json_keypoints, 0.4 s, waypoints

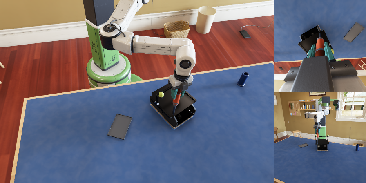R 820 -206 1021, -1 0 -100, -39 -92 1, 30. Base. Camera 1194 -802 1819, -49 44 -75, 67 74 0
{"arm": {"points": [821.3, -205.5, 1140.6, 829.6, -183.0, 1020.4, 810.2, -228.9, 1020.8]}, "base": [0.0, 0.0, 0.000]}

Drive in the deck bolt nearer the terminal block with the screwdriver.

{"arm": {"points": [819.9, -205.5, 1140.7, 822.6, -196.9, 1020.6, 814.8, -215.3, 1020.8]}, "base": [0.0, -0.2, 0.000]}
